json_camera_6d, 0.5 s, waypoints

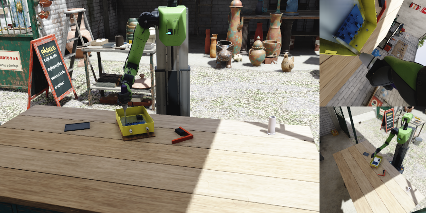R -241 -27 1812, -66 42 -62, 75 38 -54, 0, tips 37 65 102, 20 35 72, 6 34 71, -9 30 67. Base. Camera 1590, -3 -93 -37
{"arm": {"position": [-0.241, -0.027, 1.812], "rotation": [-0.014, 0.823, 0.568, 0.752, 0.382, -0.536], "gripper": 0.000, "thumb": [0.037, 0.065, 0.102], "index": [0.020, 0.035, 0.072], "middle": [0.006, 0.034, 0.071], "ring": [-0.009, 0.030, 0.067]}, "base": [0.000, 0.000, 0.000]}

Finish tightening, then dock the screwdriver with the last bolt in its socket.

{"arm": {"position": [-0.240, -0.034, 1.810], "rotation": [-0.010, 0.820, 0.573, 0.754, 0.383, -0.534], "gripper": 0.000, "thumb": [0.033, 0.072, 0.097], "index": [0.022, 0.045, 0.054], "middle": [0.006, 0.042, 0.055], "ring": [-0.010, 0.042, 0.050]}, "base": [0.000, 0.000, -0.001]}
